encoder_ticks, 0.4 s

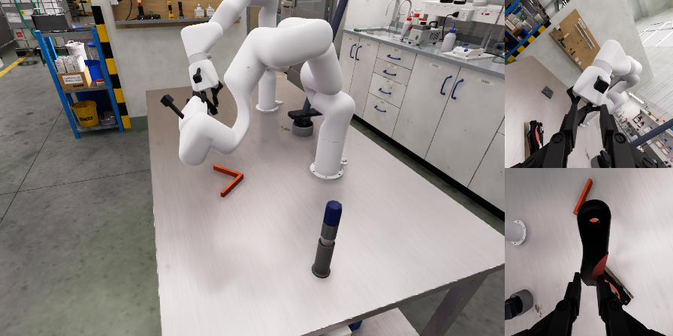R joints 35 5 1 117 35 53 127, 436 42 223, -13 48 -87, 90 -31 -31, 21. L joints -5 28 -9 111 82 117 92, 519 177 286, -18 -96 20, -59 26 76, 30. Camera 621 1123 645, -26 -79 -56, -95 31 0
2441,2108,2054,3377,2451,2653,3498,21,1989,2371,1944,3310,2982,3381,3089,30

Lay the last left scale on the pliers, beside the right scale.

2512,2124,2073,3409,2023,2637,3599,16,1989,2371,1944,3311,2982,3380,3089,30
